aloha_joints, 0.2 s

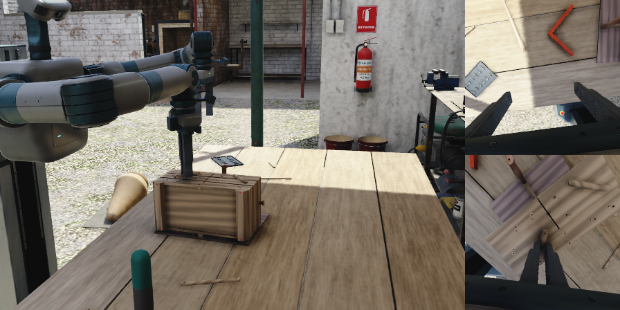R joints 97 30 -90 112 -84 91 -138, 542 -100 939, 1 0 -100, 63 -77 1, 11. L joints 100 62 -79 124 -75 103 -116, 468 323 1016, 0 0 -100, -1 -100 0, 128. Torso joints 628. Base. Camera 962 -1292 1329, -23 94 -26, 97 23 -2
[1.746, 1.079, -1.379, 2.168, -1.304, 1.802, -2.022, 1.00, 1.686, 0.531, -1.563, 1.950, -1.463, 1.597, -2.405, 0.09, 0.628, 0.000, 0.000, 0.000]

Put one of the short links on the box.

[1.746, 1.079, -1.379, 2.167, -1.304, 1.802, -2.022, 1.00, 1.670, 0.528, -1.569, 1.942, -1.469, 1.591, -2.419, 0.07, 0.628, 0.000, 0.000, 0.000]
